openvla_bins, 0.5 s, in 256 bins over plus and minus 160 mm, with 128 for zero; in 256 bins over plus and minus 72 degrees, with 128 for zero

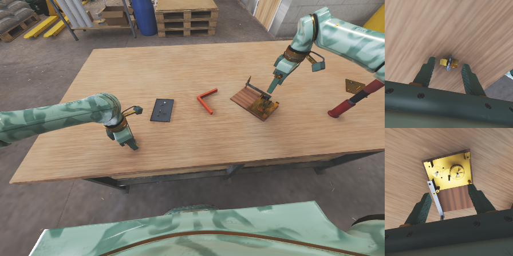R 358 -183 554, 2 54 84, -74 58 -35, 70. L -252 59 542, 3 57 82, 53 69 -49, 51. Base. Camera 508, 0 -54 -84

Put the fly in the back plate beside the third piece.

128 128 128 128 128 128 163 128 130 131 128 128 128 118 128 128 128
